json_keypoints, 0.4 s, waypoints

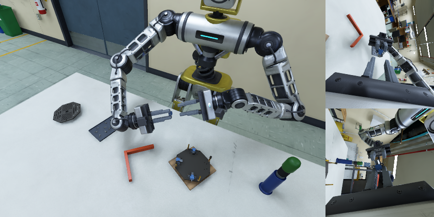R 414 -27 196, -40 85 34, -33 -48 81, 14. L 366 10 200, 40 -85 -34, -33 -48 81, 27. Base. Camera 842 157 658, -66 -32 -68, -47 88 4
{"right": {"points": [462.0, -129.6, 155.1, 419.7, -19.2, 181.9, 408.3, -35.7, 209.9]}, "left": {"points": [317.5, 112.0, 241.3, 357.9, -1.3, 219.4, 373.4, 21.1, 181.5]}, "base": [0.0, 0.0, 0.000]}

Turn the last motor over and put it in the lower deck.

{"right": {"points": [462.1, -129.8, 155.1, 417.4, -22.8, 187.6, 410.7, -32.5, 204.1]}, "left": {"points": [334.1, 83.4, 223.5, 371.3, -31.0, 202.1, 389.6, -8.7, 165.4]}, "base": [-0.3, 0.0, 0.000]}
